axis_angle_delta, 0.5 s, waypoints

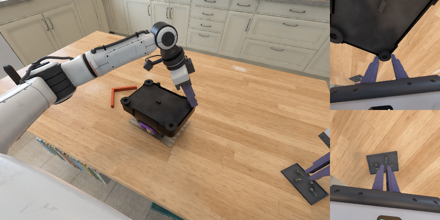R 514 -309 55, -1 0 -100, 87 50 0, 9. L 584 123 148, 20 -37 -91, 88 48 0, 39. Base. Head 25 47. Camera 142 34 556, 62 29 -73, 42 -91 0

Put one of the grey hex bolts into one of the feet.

right position: -0.1 0.2 -0.4; rotation: -0.10 0.28 0.95 0.7; gripper: 0.9
left position: 0.0 -0.1 -0.5; gripper: 0.0
base: 0.0 0.0 0.0
